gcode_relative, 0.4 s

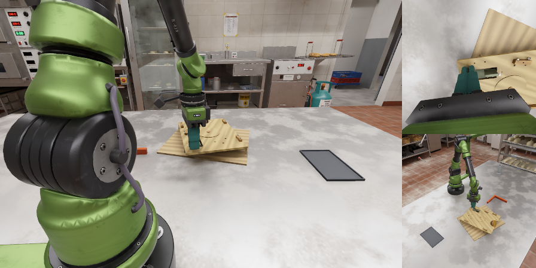R 316 -114 50, 0 0 -100, 98 21 1, 5. Camera -174 -122 314, 90 -2 -43, -3 -100 -1

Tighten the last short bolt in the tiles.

G91 G1 X0.0 Y0.0 Z0.0 A0.0 B0.0 C0.0 S19.7
